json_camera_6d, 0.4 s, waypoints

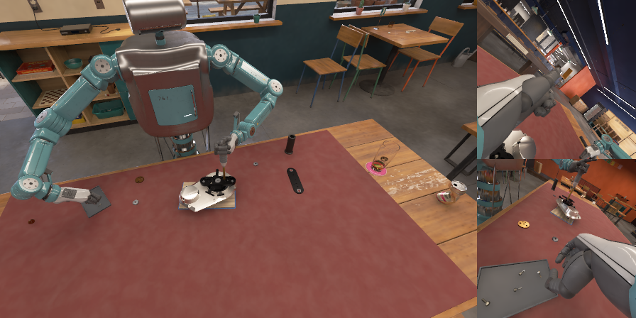R -614 179 930, -1 49 87, 100 -1 2, 7, tips 18 31 107, 18 63 108, 6 43 74. L -120 -44 863, -95 15 -26, -29 -65 70, 0, tips 66 -95 79, 22 -37 71, 5 -35 68. Base. Camera 850, 1 -70 -71
{"right": {"position": [-0.614, 0.179, 0.930], "rotation": [-0.017, -0.871, 0.491, 1.000, -0.010, 0.018], "gripper": 0.007, "thumb": [0.018, 0.031, 0.107], "index": [0.018, 0.063, 0.108], "middle": [0.006, 0.043, 0.074]}, "left": {"position": [-0.120, -0.044, 0.863], "rotation": [0.061, -0.742, -0.667, -0.292, -0.652, 0.699], "gripper": 0.000, "thumb": [0.066, -0.095, 0.079], "index": [0.022, -0.037, 0.071], "middle": [0.005, -0.035, 0.068]}, "base": [0.000, 0.000, 0.000]}

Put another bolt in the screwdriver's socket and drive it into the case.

{"right": {"position": [-0.614, 0.183, 0.937], "rotation": [-0.015, -0.871, 0.491, 1.000, -0.006, 0.020], "gripper": 0.007, "thumb": [0.018, 0.031, 0.107], "index": [0.018, 0.062, 0.108], "middle": [0.006, 0.043, 0.074]}, "left": {"position": [-0.120, -0.041, 0.866], "rotation": [0.069, -0.740, -0.669, -0.292, -0.656, 0.696], "gripper": 0.000, "thumb": [0.064, -0.096, 0.079], "index": [0.022, -0.038, 0.066], "middle": [0.005, -0.038, 0.061]}, "base": [0.000, 0.000, 0.000]}
